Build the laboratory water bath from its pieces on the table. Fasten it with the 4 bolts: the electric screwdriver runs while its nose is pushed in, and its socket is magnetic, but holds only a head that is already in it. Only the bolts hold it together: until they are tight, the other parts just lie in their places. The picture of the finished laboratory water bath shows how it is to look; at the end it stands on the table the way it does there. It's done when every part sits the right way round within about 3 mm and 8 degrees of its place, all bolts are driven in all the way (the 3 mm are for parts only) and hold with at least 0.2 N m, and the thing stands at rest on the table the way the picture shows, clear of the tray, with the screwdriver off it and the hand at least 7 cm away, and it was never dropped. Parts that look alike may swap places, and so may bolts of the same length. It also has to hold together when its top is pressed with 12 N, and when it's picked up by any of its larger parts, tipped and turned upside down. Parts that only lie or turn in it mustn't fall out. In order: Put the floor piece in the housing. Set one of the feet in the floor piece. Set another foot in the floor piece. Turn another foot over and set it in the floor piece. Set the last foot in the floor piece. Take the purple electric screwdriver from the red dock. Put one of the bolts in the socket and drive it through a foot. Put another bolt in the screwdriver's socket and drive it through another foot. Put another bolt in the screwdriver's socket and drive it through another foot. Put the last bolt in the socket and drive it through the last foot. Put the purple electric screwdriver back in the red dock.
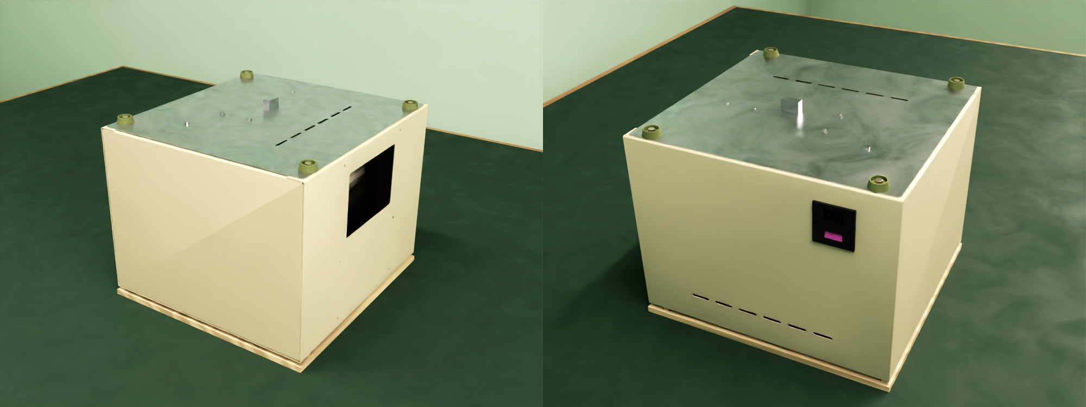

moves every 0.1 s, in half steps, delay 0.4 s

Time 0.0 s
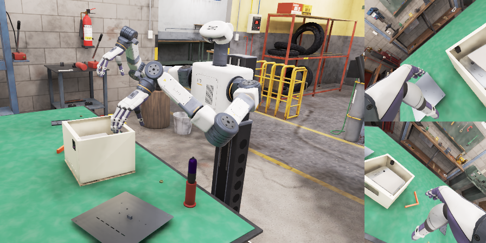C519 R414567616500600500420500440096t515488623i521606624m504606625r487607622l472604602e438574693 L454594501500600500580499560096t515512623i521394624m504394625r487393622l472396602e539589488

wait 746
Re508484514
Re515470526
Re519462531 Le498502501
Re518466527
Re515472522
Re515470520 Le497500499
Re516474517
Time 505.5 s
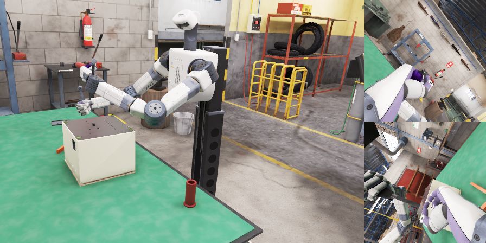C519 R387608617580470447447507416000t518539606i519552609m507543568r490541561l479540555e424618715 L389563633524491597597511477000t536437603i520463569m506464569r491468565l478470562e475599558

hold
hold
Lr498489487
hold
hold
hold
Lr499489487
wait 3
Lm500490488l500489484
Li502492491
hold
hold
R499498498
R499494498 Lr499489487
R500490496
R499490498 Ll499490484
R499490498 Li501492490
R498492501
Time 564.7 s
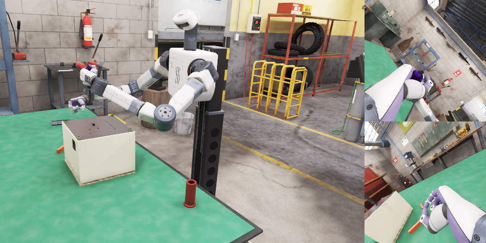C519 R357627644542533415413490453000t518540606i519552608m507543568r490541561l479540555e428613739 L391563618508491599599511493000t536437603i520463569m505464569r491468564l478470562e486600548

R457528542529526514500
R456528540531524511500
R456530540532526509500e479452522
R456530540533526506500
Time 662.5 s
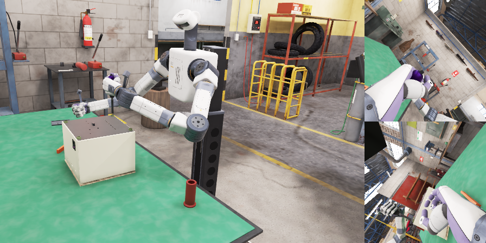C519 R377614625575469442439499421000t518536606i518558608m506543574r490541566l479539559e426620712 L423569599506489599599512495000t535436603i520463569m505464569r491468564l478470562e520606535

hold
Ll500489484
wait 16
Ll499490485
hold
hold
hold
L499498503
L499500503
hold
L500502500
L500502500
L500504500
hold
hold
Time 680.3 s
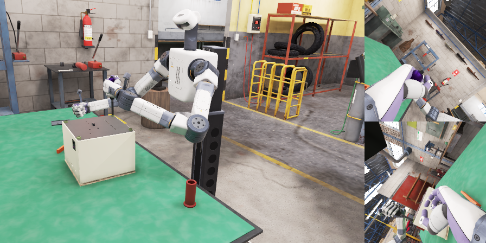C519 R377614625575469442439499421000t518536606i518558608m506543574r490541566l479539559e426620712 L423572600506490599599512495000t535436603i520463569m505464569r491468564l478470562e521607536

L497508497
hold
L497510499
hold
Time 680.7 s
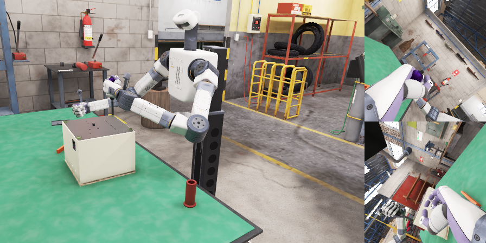C519 R377614625575469442439499421000t518536606i518558608m506543574r490541566l479539559e426620712 L423572599506490599599512495000t535436603i520463569m506464569r491468564l479470562e521607536

hold
Ll499490484
hold
L499508498
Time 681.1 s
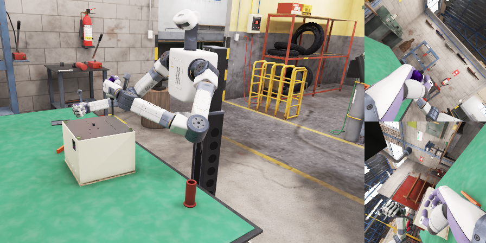C519 R377614625575469442439499421000t518536606i518558608m506543574r490541566l479539559e426620712 L423572600506490599599512495000t535436603i520463569m506464569r491468564l479470562e521607536

hold
hold
L497508499
hold
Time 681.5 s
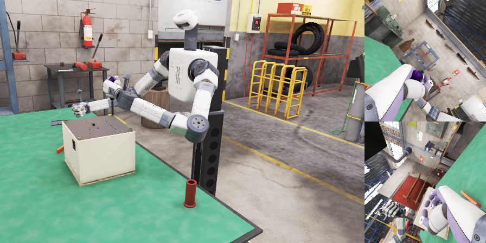C519 R377614625575469442439499421000t518536606i518558608m506543574r490541566l479539559e426620712 L423572600506490599599512495000t535436603i520463569m506464569r491468564l479470562e521607536

hold
L498508496
Lr499489487
hold
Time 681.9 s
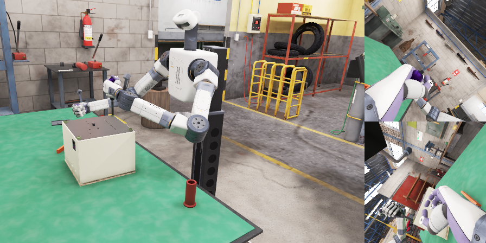C519 R377614625575469442439499421000t518536606i518558608m506543574r490541566l479539559e426620712 L423572600506490599599512495000t535436603i520463569m505464569r491468564l479470562e521607536

hold
hold
hold
hold
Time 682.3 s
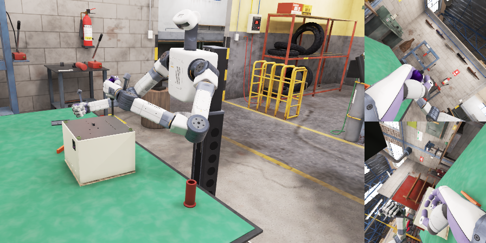C519 R377614625575469442439499421000t518536606i518558608m506543574r490541566l479539559e426620712 L423572600506490599599512495000t535436603i520463569m506464569r491468564l479470562e521607536

hold
hold
hold
hold
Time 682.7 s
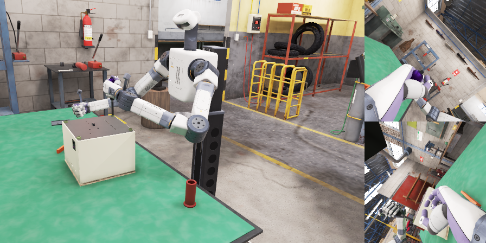C519 R377614625575469442439499421000t518536606i518558608m506543574r490541566l479539559e426620712 L423572600506490599599512495000t535436603i520463569m506464569r491468564l479470562e521607536

hold
hold
hold
hold
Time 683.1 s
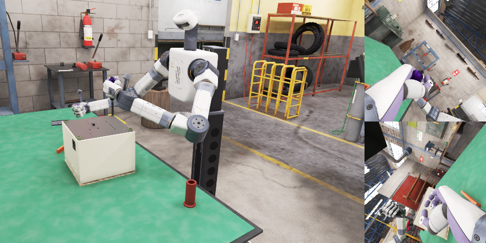C519 R377614625575469442439499421000t518536606i518558608m506543574r490541566l479539559e426620712 L423572600506490599599512495000t535436603i520463569m506464569r491468564l479470562e521607536

hold
hold
L497508499
hold
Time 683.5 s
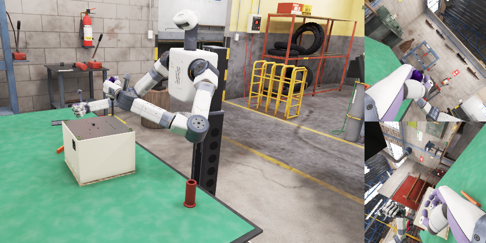C519 R377614625575469442439499421000t518536606i518558608m506543574r490541566l479539559e426620712 L423572600506490599599512495000t535436603i520463569m506464569r491468564l479470562e521607536

L498508496
Lr498489488
hold
L497508497
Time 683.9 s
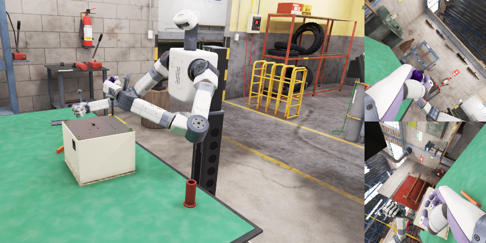C519 R377614625575469442439499421000t518536606i518558608m506543574r490541566l479539559e426620712 L423573600506490599599512495000t535436603i520463569m506464569r491468564l479470562e521607536

hold
Lm500491488
L498508496
Lr499489487
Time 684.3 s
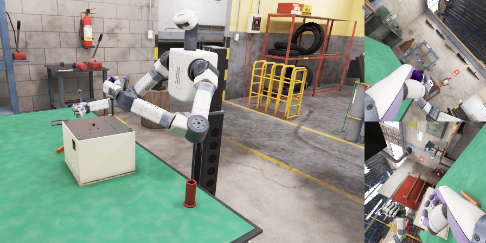C519 R377614625575469442439499421000t518536606i518558608m506543574r490541566l479539559e426620712 L423573600506490599599512495000t535436603i520463569m505464569r491468565l478470562e521607536

L498508496
hold
L498508496
hold
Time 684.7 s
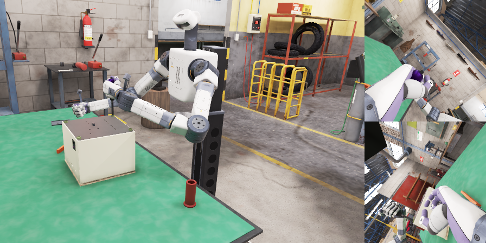C519 R377614625575469442439499421000t518536606i518558608m506543574r490541566l479539559e426620712 L423573600505490599599512496000t535436603i520463569m506464569r491468565l478470562e521607536

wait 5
L498506496i500492489
L499500498
L499492498
L499486498
L499480498i501492489l500489485
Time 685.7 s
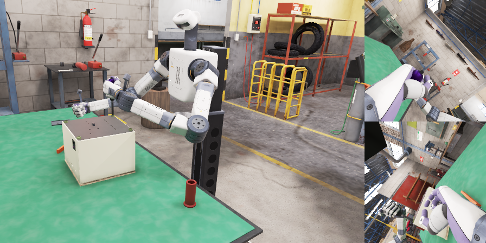C519 R377614625575469442439499421000t518536606i518558608m506543574r490541566l479539559e426620712 L423573600506490599599512495000t535436603i520463569m506464568r491468564l479470562e521607536

L499468498
L501462502
L500456504
L499454503
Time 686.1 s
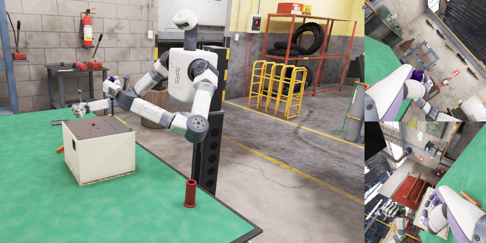C519 R377614624575469442439499421000t518536606i518558608m506543574r490541566l479539559e426620712 L422571599506489599599512495000t535436603i519463569m506464568r491468564l478470562e520607536

L499460498e491472484
L501472497m499490489
Li502492490
hold
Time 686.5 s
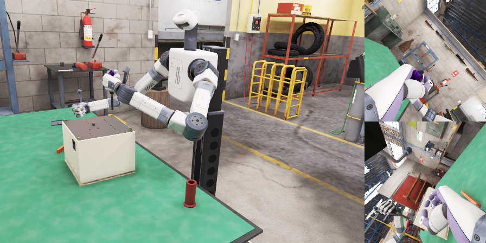C519 R377614625575469442439499421000t518536606i518558608m506543574r490541566l479539559e426620712 L422562600506489599599512495000t535436603i519463569m506464568r491468564l479470562e518603534

Ll499490484
Lm500490489
hold
hold
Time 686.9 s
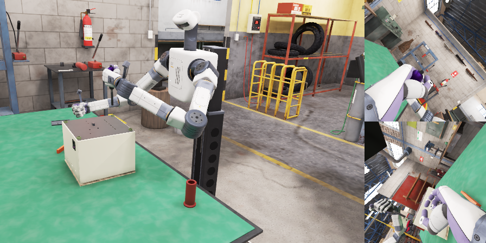C519 R377614625575469442439499421000t518536606i518558608m506543574r490541566l479539559e426620712 L422559599506489599599512495000t535436603i520463569m505464569r491468564l479470562e517600532

hold
hold
hold
hold
hold
Li501492489
hold
hold
Lm500490489
Lr499489487
hold
hold
hold
hold
hold
hold
hold
hold
hold
hold
hold
Li501492490
hold
hold
hold
hold
hold
Lr499489488
hold
hold
hold
hold
hold
hold
hold
hold
hold
hold
hold
hold
Ll500489485
hold
hold
hold
hold
hold
Lm501490489
hold
hold
Lm500490489
hold
hold
hold
hold
Lm499490489l499490484
hold
hold
hold
hold
hold
hold
hold
hold
Lm500490489
hold
hold
hold
hold
hold
hold
hold
hold
hold
hold
hold
hold
Lr498489488
hold
hold
hold
Lr499489488
hold
hold
hold
hold
hold
hold
hold
hold
hold
hold
hold
Lr499489488
hold
hold
Ll500489484
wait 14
Lm501490489
hold
Ll499490485
Lm500490489
hold
hold
hold
hold
hold
Li502492489m499490489
hold
hold
hold
hold
hold
hold
hold
Li501492490
hold
hold
Lm500490489l500490484
hold
hold
hold
hold
hold
hold
hold
hold
hold
hold
R500500500501502502500
R492506512503506507500
R482512529507510517500e495490530
R471520545512516523500 L501498502
R464524554514520529500
R462526555517522530500 Li501492490
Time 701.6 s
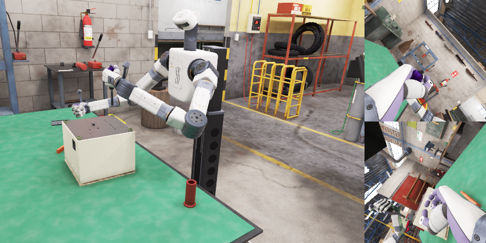C519 R376614625575471440437499422000t518536606i518558608m506543574r490541566l479539559e426620713 L422559599506489599599512495000t536436603i520463569m505464569r491468564l478470562e517600532

R463524552519520529500
R464524549520520528500
R462522550522522528500
R464524549523522525500
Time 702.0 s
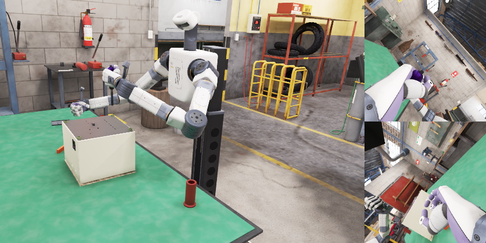C519 R371619633571487431430494429000t518536606i518558608m506543574r490541566l479539559e425618719 L422559599506489599599512495000t536436603i520463569m505464569r491468564l478470562e517600532

R464524549525522524500
R464526549526520522500e504480546
R462524550526520522500
R463526552528522521500
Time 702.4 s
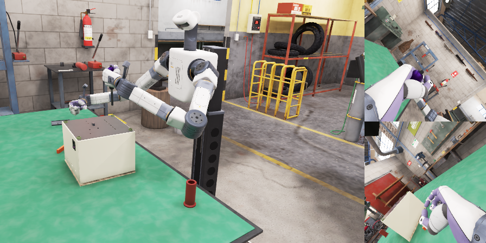C519 R362625644559513420421489440000t518536606i518558608m506543574r490541566l479539559e426616730 L422559599506489599599512495000t535436603i520463569m505464569r491468564l478470562e517600532

R465526551529522518500
R467526551530522516500
R466524549532522515500
R468524548531520513500
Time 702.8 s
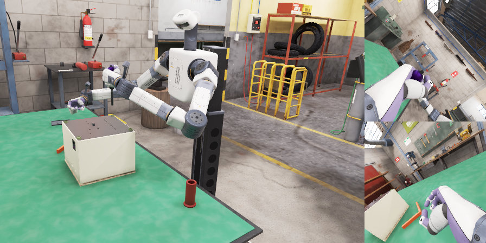C519 R354631654544536418415487449000t518536606i518558608m506543574r490541566l479539559e427612739 L422559599506489599599512495000t535436603i520463569m505464569r491468564l478470562e517600532

R465524547533520512500
R464526545534522510500e491460532
R463526546534522510500
R464526543534522508500
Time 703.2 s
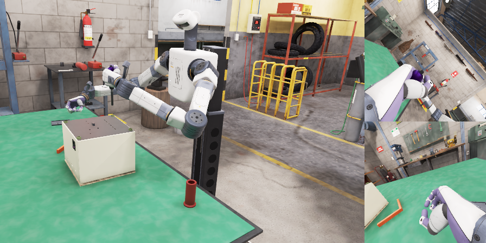C519 R346637664527557422409488460000t518536606i518558608m506543574r490541566l479539559e428607747 L422559599506489599599512495000t535436603i520463569m505464569r491468564l478470562e517600532

R465528541534520503500
R464526539535520501500
R463524541535522501500 Ll499490485
R463524541535522501500
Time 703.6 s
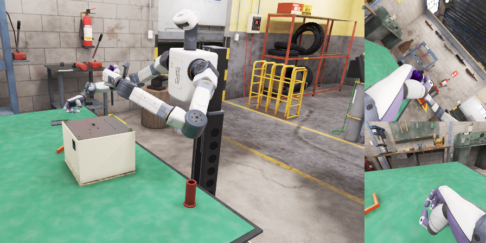C519 R338644674512575435405490471000t518536606i518558608m506543574r490541566l479539559e426600752 L422559599506489599599512495000t535436603i520463569m505464569r491468564l478470562e517600532

R463526541536522498500
R461528542534522494500
R461526542534522493500 Li500492489
R464522539532518493500
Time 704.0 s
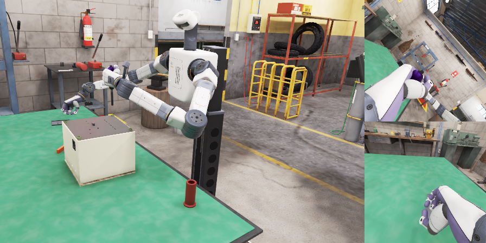C519 R331649683504588453402495483000t518536606i518558608m506543574r490541566l479539559e423595752 L422559599506489599599512495000t535436603i520463569m505464569r491468564l478470562e517600532

R470518532527514493500
R481512521517510495500
Ll500489484
R501502502 Li501492490
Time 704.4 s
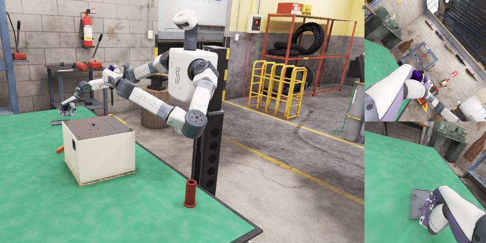C519 R323655692503597474400502497000t518536606i518558608m506543574r490541566l479539559e418594745 L422559599506489599599512495000t535436603i519463569m505464569r491468564l478470562e517600532

hold
hold
hold
hold
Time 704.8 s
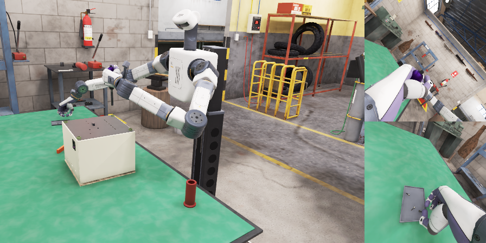C519 R321656695504598481400505502000t518536606i518558608m506543574r490541566l479539559e416594742 L422559599506489599599512495000t535436603i519463569m505464569r491468564l478470562e517600532

Li502492489
hold
hold
hold
hold
hold
hold
hold
hold
hold
hold
Li501492490l499490485
hold
hold
hold
hold
hold
Lm501490489
hold
hold
Lm500490489
Ll499490484
hold
Ll500490484
hold
hold
Lm499490489
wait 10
Lm500490489
hold
hold
hold
R500502500
R501510502
R502520504
R502524504
R501522502
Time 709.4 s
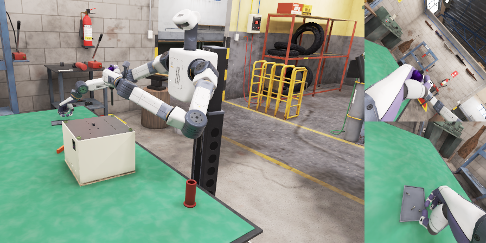C519 R321656695504598481400504502000t518536606i518558608m506543574r490541566l479539559e416594742 L422559599506489599599512495000t535436603i520463569m505464569r491468564l478470562e517600532

R499520503
R498520501
R500516500
R500512500
